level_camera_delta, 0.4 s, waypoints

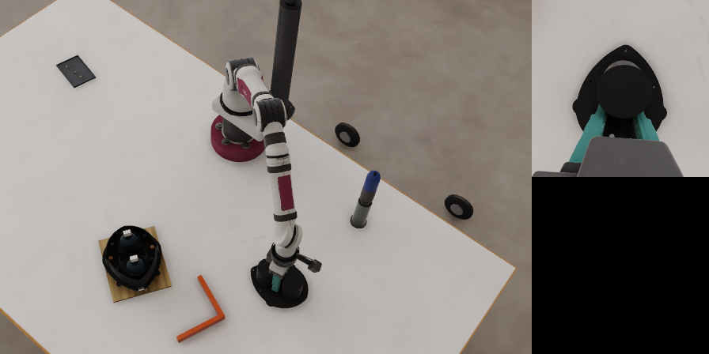R 141 1631 773, 0 100 0, 48 0 88, 34. Camera 1655, 5 83 56, 100 -6 0

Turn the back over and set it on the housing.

R500496500500500500467
